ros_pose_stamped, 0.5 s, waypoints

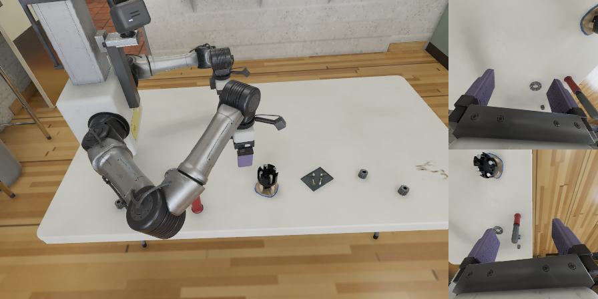R 460 -360 385, 0 0 -100, 0 -100 0, 94. L 448 28 289, 0 0 -100, 0 -100 0, 94. Base. Camera 379 -892 940, 4 70 -72, 99 -12 -6
right_pose: {position: {x: 0.4598, y: -0.3604, z: 0.3849}, orientation: {x: -1.000, y: 0.000, z: 0.000, w: 0.001}}
right_gripper: {position: 0.0940}
left_pose: {position: {x: 0.4479, y: 0.0277, z: 0.2889}, orientation: {x: -1.000, y: 0.000, z: 0.000, w: 0.001}}
left_gripper: {position: 0.0940}
base: {forward: 0.0000, left: 0.0000, turn_left: 0.000}

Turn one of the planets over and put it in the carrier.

right_pose: {position: {x: 0.4596, y: -0.3609, z: 0.3849}, orientation: {x: -1.000, y: 0.000, z: -0.001, w: 0.001}}
left_pose: {position: {x: 0.4477, y: 0.0271, z: 0.2888}, orientation: {x: -1.000, y: 0.000, z: 0.000, w: 0.001}}
base: {forward: -0.0117, left: -0.1002, turn_left: 0.229}
